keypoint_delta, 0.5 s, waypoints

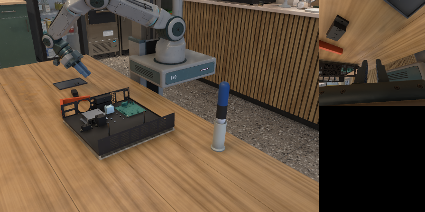R -348 459 1310, 69 71 -17, 25 0 97, 18. Base. Camera 1304, 0 43 90, 100 0 0

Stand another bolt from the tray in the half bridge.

R425546602477480442497480424 B500500500
